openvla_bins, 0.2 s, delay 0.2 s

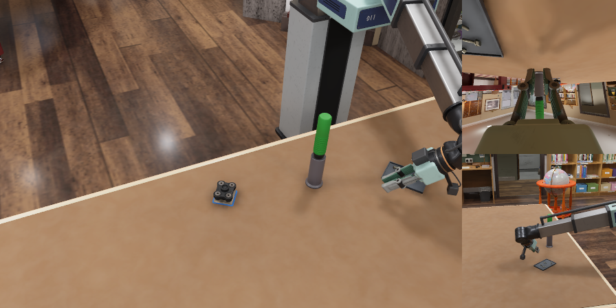R 411 75 1170, -68 42 60, -26 63 -73, 16. Base. Camera 879, 0 -75 -66

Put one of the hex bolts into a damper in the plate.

154 121 140 130 114 129 42 128 128 128
